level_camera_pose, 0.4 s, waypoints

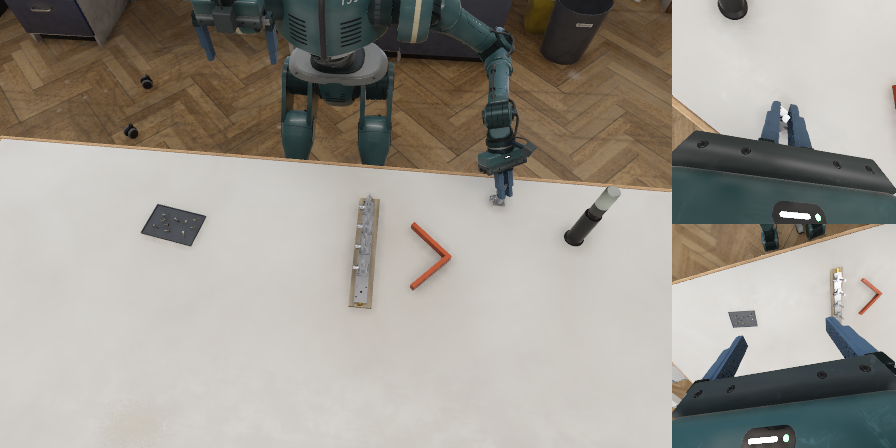R -192 552 705, 0 100 1, 99 0 -12, 110. L 413 986 682, 21 82 -53, -93 0 -37, 12. Base. Camera 1035, -3 86 52, 100 3 0
R452638426500600501599500488110 L603746421521582447407500463012 B500500500

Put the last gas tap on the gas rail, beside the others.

L603738420521582447407500463000
